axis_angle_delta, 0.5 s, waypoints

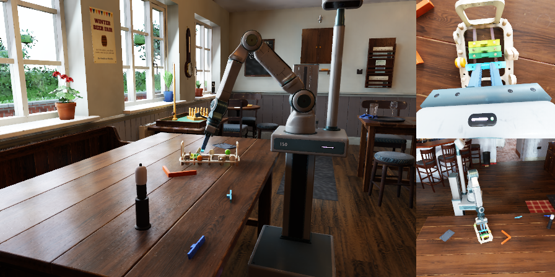R 193 -470 86, 11 -33 -94, -95 -30 0, 17. Base. Camera 1695 92 444, -92 -33 -19, -34 94 0

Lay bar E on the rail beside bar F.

position: 0.0 0.0 -0.8; rotation: -0.39 0.15 0.91 0.6; gripper: 1.3
base: 0.1 0.0 0.1
